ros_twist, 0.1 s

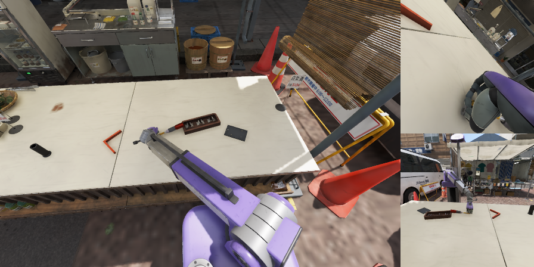R 667 436 756, 9 -6 -99, 98 18 7, 0, tips 18 43 103, 20 54 102, 7 33 75, -8 30 67, -17 31 60. Base. Head -5 54. Camera 29 166 1653, 58 -5 -81, -9 -100 0

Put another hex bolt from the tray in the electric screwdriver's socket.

twist: {linear: {x: 0.000, y: 0.000, z: 0.000}, angular: {x: 0.00, y: 0.00, z: 0.00}}
gripper: {position: 0.001}
thumb: {thumb_x: 0.000, thumb_y: 0.000, thumb_z: 0.000}
index: {index_x: 0.000, index_y: 0.000, index_z: 0.000}
middle: {middle_x: 0.000, middle_y: 0.000, middle_z: 0.000}
ring: {ring_x: 0.000, ring_y: 0.000, ring_z: 0.000}
little: {little_x: 0.000, little_y: 0.000, little_z: 0.000}
cmd_vel: {linear: {x: 0.000, y: 0.000}, angular: {z: 0.00}}
head: {pan: 0.00, tilt: 0.00}
